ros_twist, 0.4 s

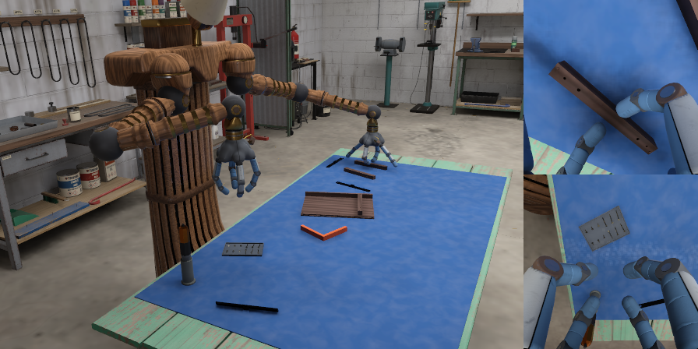R 471 -397 269, 0 0 -100, 71 -71 0, 56, tips 0 -38 178, 38 0 179, 0 38 179, -37 0 179. L 566 788 21, 0 -1 -100, -18 -98 1, 27, tips 0 24 163, 146 0 157, 0 -23 162, -146 0 157. Base. Camera 1346 -1688 866, -48 81 -33, 86 50 -3

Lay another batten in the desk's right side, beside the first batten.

right_twist: {linear: {x: 0.000, y: 0.000, z: 0.000}, angular: {x: 0.00, y: 0.00, z: 0.00}}
right_gripper: {position: 0.056}
right_thumb: {thumb_x: 0.000, thumb_y: 0.000, thumb_z: 0.000}
right_index: {index_x: 0.000, index_y: 0.000, index_z: 0.000}
right_middle: {middle_x: 0.000, middle_y: 0.000, middle_z: 0.000}
right_ring: {ring_x: 0.000, ring_y: 0.000, ring_z: 0.000}
left_twist: {linear: {x: 0.001, y: 0.000, z: -0.028}, angular: {x: 0.00, y: 0.00, z: 0.00}}
left_gripper: {position: 0.027}
left_thumb: {thumb_x: 0.000, thumb_y: 0.000, thumb_z: 0.000}
left_index: {index_x: 0.000, index_y: 0.000, index_z: 0.000}
left_middle: {middle_x: 0.000, middle_y: 0.000, middle_z: 0.000}
left_ring: {ring_x: 0.000, ring_y: 0.000, ring_z: 0.000}
cmd_vel: {linear: {x: 0.000, y: 0.000}, angular: {z: 0.000}}
